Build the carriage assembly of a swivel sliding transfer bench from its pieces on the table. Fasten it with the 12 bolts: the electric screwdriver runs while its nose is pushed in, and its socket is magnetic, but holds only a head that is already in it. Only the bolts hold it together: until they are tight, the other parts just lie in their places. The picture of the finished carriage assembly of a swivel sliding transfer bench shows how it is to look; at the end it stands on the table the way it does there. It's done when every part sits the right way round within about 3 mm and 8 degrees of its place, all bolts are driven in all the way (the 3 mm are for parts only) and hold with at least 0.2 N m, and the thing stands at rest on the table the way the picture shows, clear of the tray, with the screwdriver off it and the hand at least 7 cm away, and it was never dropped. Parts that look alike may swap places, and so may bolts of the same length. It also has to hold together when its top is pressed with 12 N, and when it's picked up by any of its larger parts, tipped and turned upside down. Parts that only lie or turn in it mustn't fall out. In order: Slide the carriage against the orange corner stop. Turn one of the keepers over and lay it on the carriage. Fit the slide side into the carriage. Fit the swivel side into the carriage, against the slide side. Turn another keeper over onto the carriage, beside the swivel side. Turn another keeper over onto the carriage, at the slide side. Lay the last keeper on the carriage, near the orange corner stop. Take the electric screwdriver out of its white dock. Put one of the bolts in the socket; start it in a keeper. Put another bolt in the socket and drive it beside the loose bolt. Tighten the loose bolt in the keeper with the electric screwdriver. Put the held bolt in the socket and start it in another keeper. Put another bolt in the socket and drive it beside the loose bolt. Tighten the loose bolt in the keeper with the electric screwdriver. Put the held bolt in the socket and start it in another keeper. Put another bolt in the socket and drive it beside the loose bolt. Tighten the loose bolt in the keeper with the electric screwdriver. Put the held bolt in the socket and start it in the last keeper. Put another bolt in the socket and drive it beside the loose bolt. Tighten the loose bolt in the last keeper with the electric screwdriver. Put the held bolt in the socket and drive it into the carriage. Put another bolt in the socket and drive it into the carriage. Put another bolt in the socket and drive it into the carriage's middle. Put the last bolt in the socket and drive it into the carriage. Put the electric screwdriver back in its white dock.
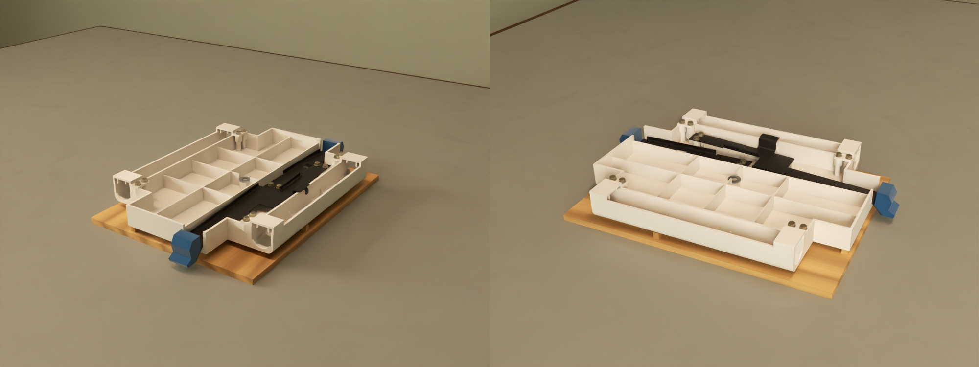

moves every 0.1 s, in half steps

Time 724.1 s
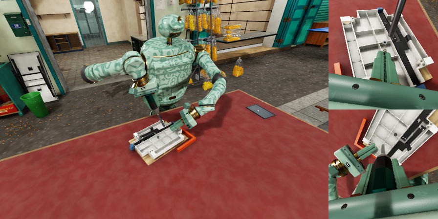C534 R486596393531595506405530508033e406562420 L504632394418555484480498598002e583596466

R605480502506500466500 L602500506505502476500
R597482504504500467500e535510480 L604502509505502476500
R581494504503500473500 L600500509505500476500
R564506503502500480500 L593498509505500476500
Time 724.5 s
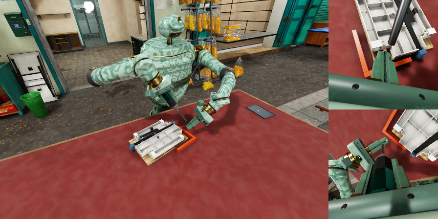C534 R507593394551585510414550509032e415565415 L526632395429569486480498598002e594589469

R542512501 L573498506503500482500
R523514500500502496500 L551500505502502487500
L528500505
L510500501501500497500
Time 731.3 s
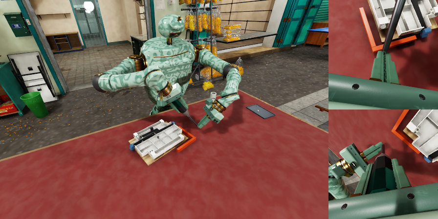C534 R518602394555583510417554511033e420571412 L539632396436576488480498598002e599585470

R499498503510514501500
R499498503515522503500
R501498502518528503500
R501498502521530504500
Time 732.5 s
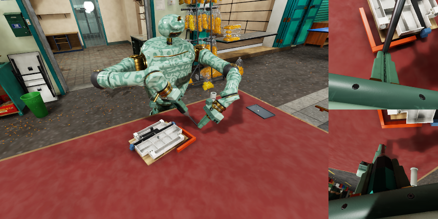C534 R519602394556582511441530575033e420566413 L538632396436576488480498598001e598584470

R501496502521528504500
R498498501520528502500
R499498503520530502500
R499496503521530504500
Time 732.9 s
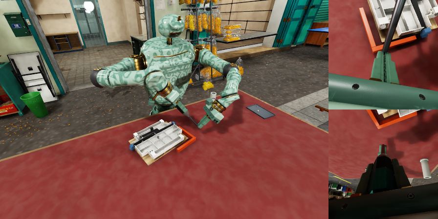C534 R519602394556582511459516590033e419564413 L539632396436576488480498598002e598584470

R499496503518524503500
R499498503513518502500
R499498503507512500500
R498498501504504500500
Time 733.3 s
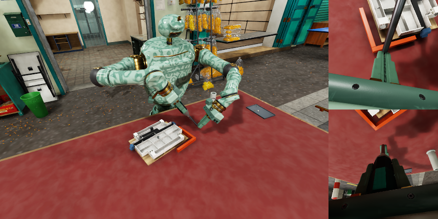C534 R520602394556582511473506596033e419563413 L539632396436576488480498598001e598584470

hold
R497496502
hold
hold
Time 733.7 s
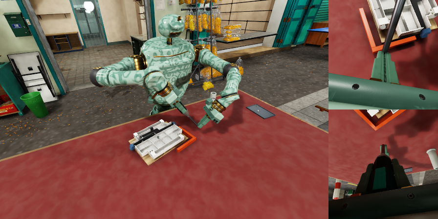C534 R519602394557582511474505596033e419564413 L538632396436576488480498598001e598584470

hold
hold
hold
hold
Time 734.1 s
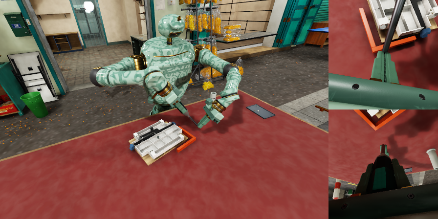C534 R519602394557582511474505596033e419564413 L538632396436576488480498598001e598584470

hold
hold
hold
hold
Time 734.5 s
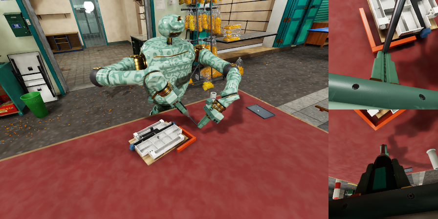C534 R519601394557582511473505596033e419564413 L538632396436576488480498598001e598584470

hold
hold
hold
hold
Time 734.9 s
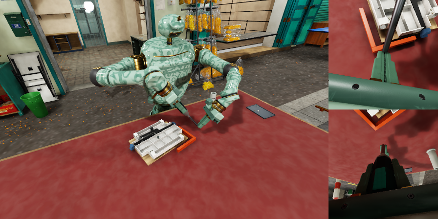C534 R519601394557582511474505596033e419564413 L538632396436576488480498598001e598584470

hold
L498500501500500500514
L498500501500500500508
hold
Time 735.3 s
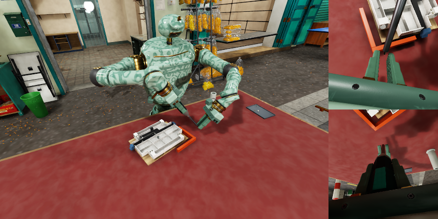C534 R519602394556582512473505596033e419564413 L538632396436576488480498598008e598584470

R498494501 L502500503
R496492500 L503502505499500498500
R491488501 L511504507494506497500
R487486501499500503500 L519506510488516495500
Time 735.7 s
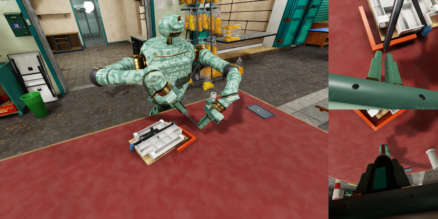C534 R518600393556582512473505596033e418563413 L540633397437576488482500598008e600585471

R479486500499500505500 L531508517479528491500
R470490501500500507500 L541506523472538488500
R459492501497500511500 L548504528466548485500
R451494498497500515500e481480511 L553504532462556485500
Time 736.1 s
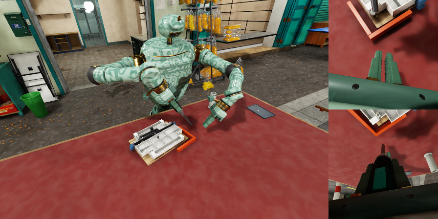C534 R512599393551585510473504596033e415561415 L548635401440580489511521597008e605586475

R449496499498500517500 L554506534462558485500
R451496498497500518500 L555508531463558484500
R449496499496500516500 L554504529465560483500
R445498501497500515500 L555504531465560483500
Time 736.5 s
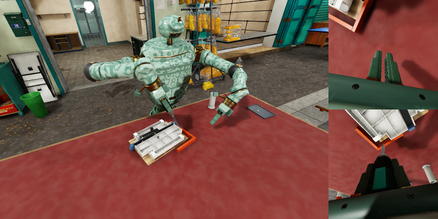C534 R502599393541591509473503596033e411558417 L559637407445583490549541577008e613590482

R445498501498500517500 L555504528465560483500
R450498501497500518500 L555504528468562484500
R448496502497500518500 L556504530470564485500
R446498503497500518500 L555502528470564485500
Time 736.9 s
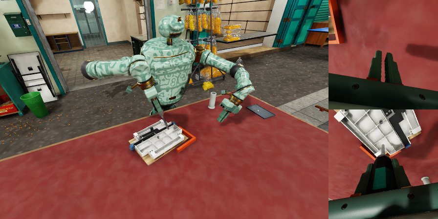C534 R489599393527596506472501596033e407557420 L574638414453588493584547527008e618591489

R445498501497500518500 L554502529470562485500
R447496500498500517500 L553502532473562485500
R445494501498500517500 L555504531473564485500
R444496500497500518500 L554506529475566484500
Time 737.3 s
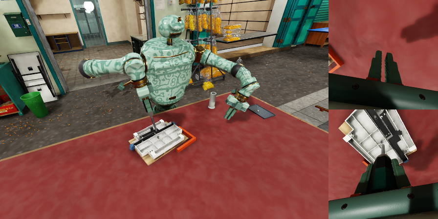C534 R477599393515599504472500596033e404556423 L586639420460592494589537474008e622593495

R446498499497500518500 L555504531476566486500
R449500499497500515500e485492513 L553502532476566486500
R459504501498500513500 L553502532478568485500
R469508502497500511500 L552502530480568486505
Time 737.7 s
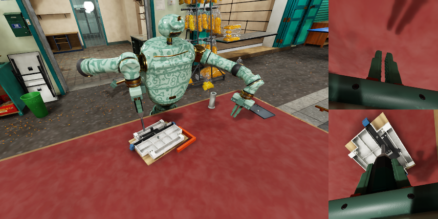C534 R466600392503600502472499596033e400555426 L598639427468595495566518427008e625594502

R484516500500500507500 L554506529481566488500
R496520500 L555504531481568488497
R498520501 L556502533483568487500
R498518501498500501500 L553502532483568487500
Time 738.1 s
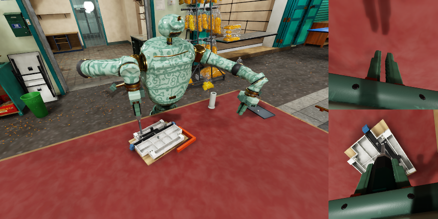C534 R464605392500600502473498596033e399557426 L610641433475597496522501402010e627595508

R501512502 L555502531486570487500
R501506502 L556502530486570487500
L554502529487568489500
L553504532490570487500
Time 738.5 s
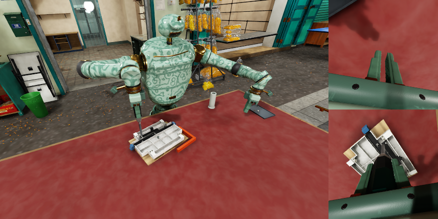C534 R464607392499600502472498596033e399558426 L622641440483598496468491406010e628597514

L552504530490570487500
R501496502 L552502530491570489500
L555500531494570490500
L555500528494570490500
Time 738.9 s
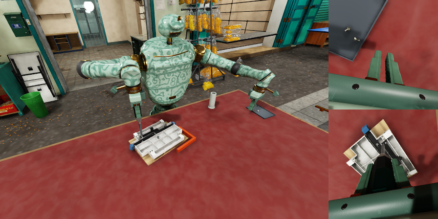C534 R464607392499600502473498596033e399558425 L634642447490599497423491436010e629598518

L555502531496572489500
L553502532496570489500
L547502526498564492500
L541502523500556493500
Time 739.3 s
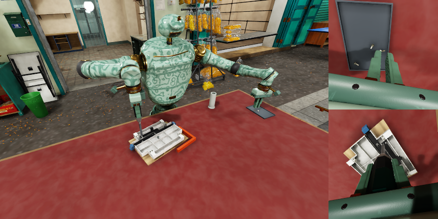C534 R464607392499600502472498596033e399558425 L645643452496600498402496478010e630599522

L531502517500542493500
L520502511500526496500
L511500507501514497500
hold
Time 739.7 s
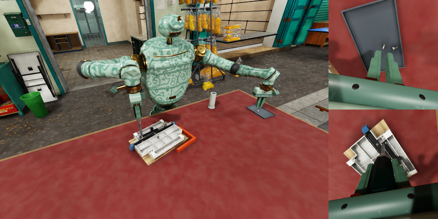C534 R464607392499600502473498596033e399558425 L651643456499600499400500507010e630600524

hold
hold
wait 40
L499502503
R499498503 L499506503
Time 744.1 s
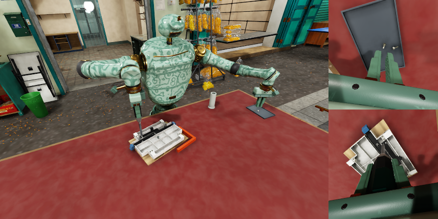C534 R464607392499600502472498596033e399558425 L651644456500600499400500507010e630600524

R499500503 L501512502
R501502502 L500520500498500501500
R500502500 L500524500
R499500503 L500522500
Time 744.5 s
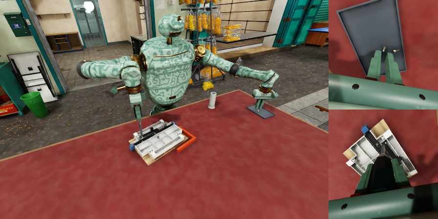C534 R464608392499600501472498596033e399558425 L651648456499600499400499507010e629602524

R499500503 L500514500
R499500503 L500508500
R501500502
hold
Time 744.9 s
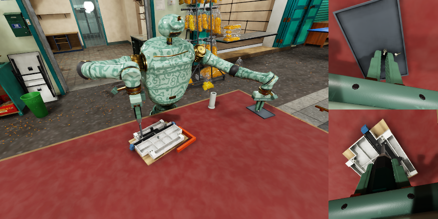C534 R464609392499600501472498596033e399558425 L651650456499600499400499507010e628603524

hold
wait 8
L501500502
hold
R498500501 L500502500
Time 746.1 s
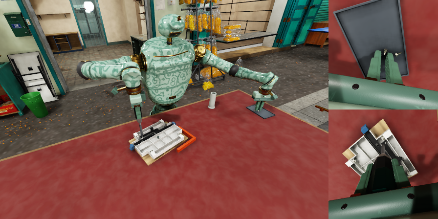C534 R464609392499600501472498596033e399558425 L651650456499600499400499507010e628603524

L498502501
R498500501
R499498503 L501502502
L501502502500500500503
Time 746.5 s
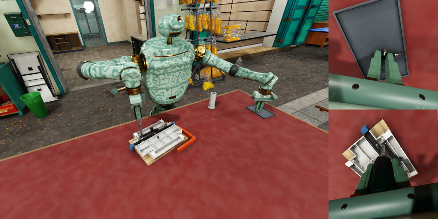C534 R464609393499600501472499596033e399559426 L651651456499600498400499507010e628603524

R498500501
R499500498 L501502502500500500494
R501498497
L498502501500500500494
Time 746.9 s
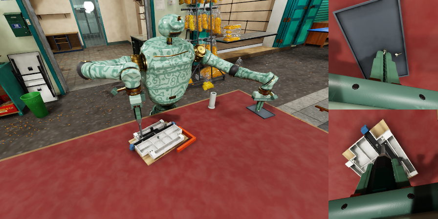C534 R464609392499600502472498596033e399559425 L651651456499600498400500507002e628603524

R502498499
R503498501
R504498502
R502498503
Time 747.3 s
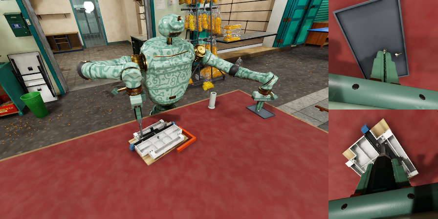C534 R465609392499600501473499596033e400558425 L651651456500600498400500507002e628603524

R500498504
R499498505
R498498504
R497496502
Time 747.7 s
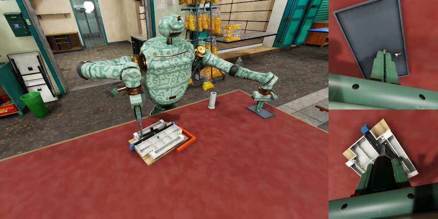C534 R464609392500600501472499596033e399559426 L651651456500600498400500507002e628603524

hold
R500496500
hold
R500498500
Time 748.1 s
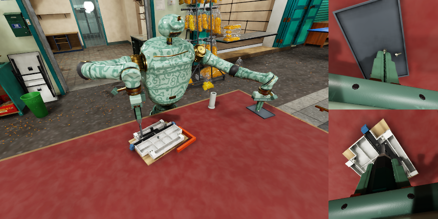C534 R464609392500600501472499596033e399559425 L651651456500600498400500507002e628603524

hold
hold
hold
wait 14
R498502501 L500500500
